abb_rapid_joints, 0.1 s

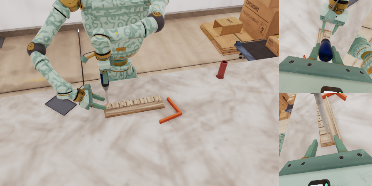R joints 45 46 -59 83 131 -66 115, 474 -156 810, 1 81 -59, 100 -1 0, 54. L joints 93 -14 -83 57 120 -114 18, 486 -129 986, -1 -3 -100, -100 -1 1, 37. Torso joints 318. Base. Camera 1365 -165 1711, -71 16 -69, 22 98 0
T_ROB_R: MoveAbsJ [44.9,45.6,-58.9,82.8,130.6,-65.7,114.8], vmax, fine, tool0;
T_ROB_R: g_MoveTo 53.9;
T_ROB_L: MoveAbsJ [93.2,-14.2,-83.1,56.8,119.9,-113.9,18.4], vmax, fine, tool0;
T_ROB_L: g_MoveTo 37.1;
Set_torso [318.1];
Set_base [0.0,0.0,0.0];

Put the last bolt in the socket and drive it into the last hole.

T_ROB_R: MoveAbsJ [44.9,50.7,-56.9,84.7,135.1,-69.3,114.0], vmax, fine, tool0;
T_ROB_L: MoveAbsJ [93.4,-14.2,-83.1,56.9,120.1,-114.0,18.6], vmax, fine, tool0;
T_ROB_L: g_MoveTo 27.0;
